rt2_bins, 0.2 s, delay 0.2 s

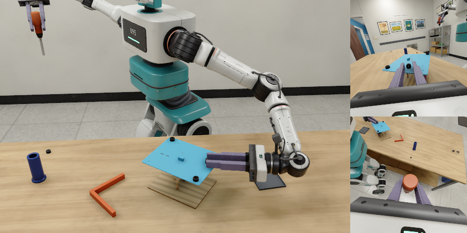R 433 -377 1134, 17 62 -77, 97 -26 0, 37. L 170 544 884, 74 -67 -7, -67 -74 0, 28. Base. Camera 700 1163 1503, -47 -73 -50, -84 54 0

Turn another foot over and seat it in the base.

0 128 128 128 128 128 128 200 129 126 136 145 147 129 190 128 128 128
